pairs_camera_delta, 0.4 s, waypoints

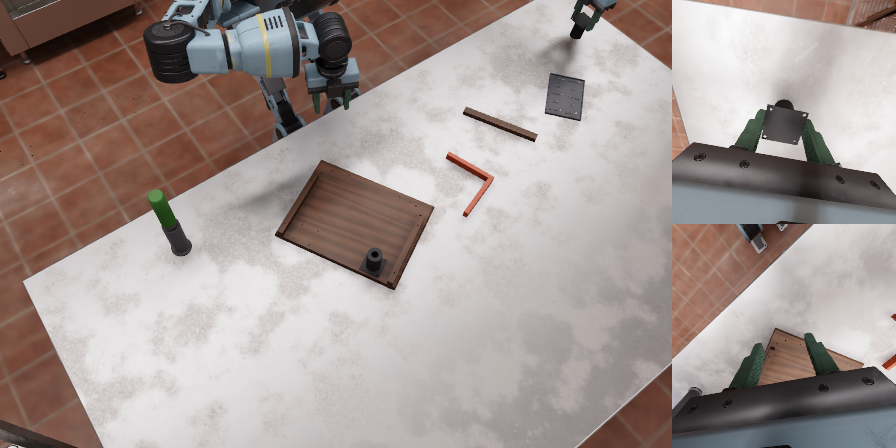R -10 -273 1316, -1 47 88, 98 -15 9, 56. L 708 -583 1634, -1 49 87, 49 76 -42, 49. Base. Camera 1961, 1 -48 -88

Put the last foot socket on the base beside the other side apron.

R: position x=+13 y=-6 z=+4 rotation rx=+6.1 ry=+5.3 rz=-0.2 grip=+4 | L: position x=-20 y=-15 z=-49 rotation rx=-2.3 ry=-1.9 rz=+1.6 grip=-10 | base forward=+0 left=+0 turn_left=+0.0
